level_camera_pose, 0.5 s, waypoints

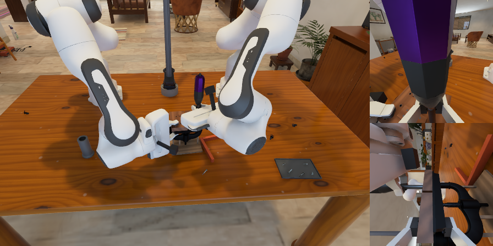R -31 536 631, 82 0 57, 0 100 0, 34. L 53 462 666, -55 11 83, 84 4 54, 11. Camera 669, 1 63 78, 100 -1 0
R492634408582500557500600500034 L513615417445511583584504554011

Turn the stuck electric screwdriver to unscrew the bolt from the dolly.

R492634408582500558500600500000 L513615417419511558559507581000
